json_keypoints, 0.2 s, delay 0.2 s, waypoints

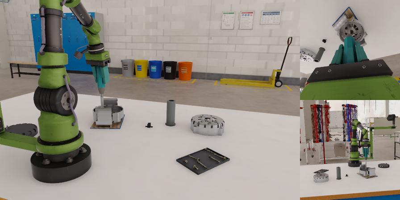R 357 65 206, 21 -4 -98, 19 98 0, 36. Camera -504 -452 383, 91 31 -26, 33 -94 1
{"arm": {"points": [332.3, 70.1, 323.0, 352.2, 37.7, 205.8, 362.6, 92.3, 205.6]}}

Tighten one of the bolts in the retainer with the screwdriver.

{"arm": {"points": [332.5, 70.2, 324.0, 355.7, 55.2, 206.8, 359.4, 74.8, 206.7]}}
